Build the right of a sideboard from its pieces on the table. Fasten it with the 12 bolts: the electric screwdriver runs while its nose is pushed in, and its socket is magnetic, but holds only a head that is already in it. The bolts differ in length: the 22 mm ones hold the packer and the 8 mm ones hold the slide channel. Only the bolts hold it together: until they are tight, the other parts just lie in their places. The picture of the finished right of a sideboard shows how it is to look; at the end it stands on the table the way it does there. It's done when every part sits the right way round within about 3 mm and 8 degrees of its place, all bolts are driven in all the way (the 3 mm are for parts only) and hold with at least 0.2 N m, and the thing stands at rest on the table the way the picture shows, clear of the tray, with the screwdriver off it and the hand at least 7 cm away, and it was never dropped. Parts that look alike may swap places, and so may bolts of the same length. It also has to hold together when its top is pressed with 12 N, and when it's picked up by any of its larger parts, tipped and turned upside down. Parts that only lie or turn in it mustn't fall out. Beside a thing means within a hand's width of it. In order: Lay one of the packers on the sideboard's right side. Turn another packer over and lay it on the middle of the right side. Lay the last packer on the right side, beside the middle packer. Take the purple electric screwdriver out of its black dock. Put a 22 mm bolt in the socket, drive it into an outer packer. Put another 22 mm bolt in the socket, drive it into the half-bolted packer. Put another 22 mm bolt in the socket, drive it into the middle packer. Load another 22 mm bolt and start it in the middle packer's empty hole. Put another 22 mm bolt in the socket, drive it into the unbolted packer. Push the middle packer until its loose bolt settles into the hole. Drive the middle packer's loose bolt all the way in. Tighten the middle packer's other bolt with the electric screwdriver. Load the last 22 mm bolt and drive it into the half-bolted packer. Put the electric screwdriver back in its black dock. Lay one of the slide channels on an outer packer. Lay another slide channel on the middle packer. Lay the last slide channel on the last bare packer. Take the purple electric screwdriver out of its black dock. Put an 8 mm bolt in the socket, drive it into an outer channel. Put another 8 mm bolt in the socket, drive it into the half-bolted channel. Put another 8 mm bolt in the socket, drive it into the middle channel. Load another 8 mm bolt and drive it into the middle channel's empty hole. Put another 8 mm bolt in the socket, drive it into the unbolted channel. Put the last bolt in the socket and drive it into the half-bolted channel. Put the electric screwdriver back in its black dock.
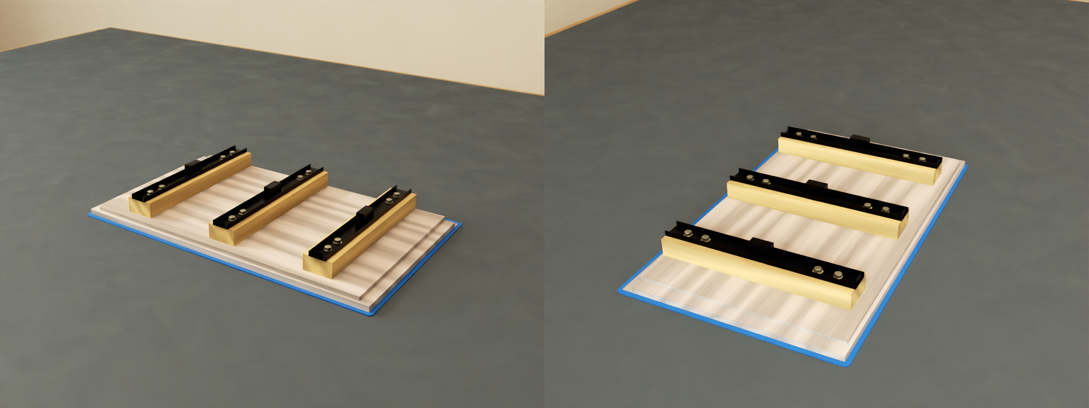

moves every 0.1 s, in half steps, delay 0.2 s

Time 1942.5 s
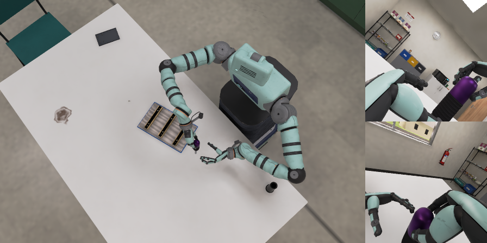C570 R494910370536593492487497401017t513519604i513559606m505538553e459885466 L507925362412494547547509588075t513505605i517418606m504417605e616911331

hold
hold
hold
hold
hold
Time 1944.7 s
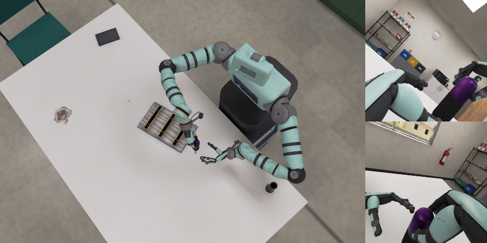C570 R494910370536593492487497401017t513519604i512559605m505538553e459885466 L507925362412494547547509588075t513505605i517418606m504417605e616911331

hold
hold
hold
hold
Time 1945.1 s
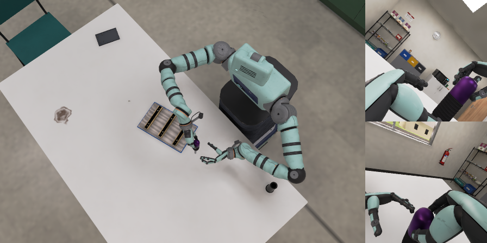C570 R494910370536593492487497401017t513519604i512559605m505538553e459885466 L507925362412494547547509588075t513505605i517418606m504417605e616911331

hold
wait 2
Rt503534486
hold
hold
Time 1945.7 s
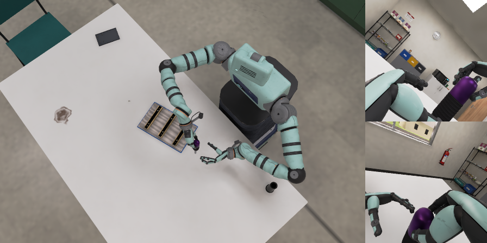C570 R494910370536593492487497401017t513519604i512559605m505538553e459885466 L507925362412494547547509588075t513505605i517418606m504417605e616911331

hold
hold
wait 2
Rt503534486
hold
